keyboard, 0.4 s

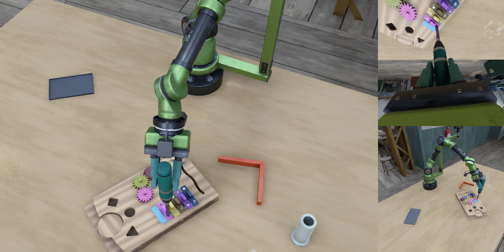R -53 799 482, -7 83 -55, 99 0 -12, 37. Camera 993, 0 78 63, 100 0 0

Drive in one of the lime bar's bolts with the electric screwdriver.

> d1 x37
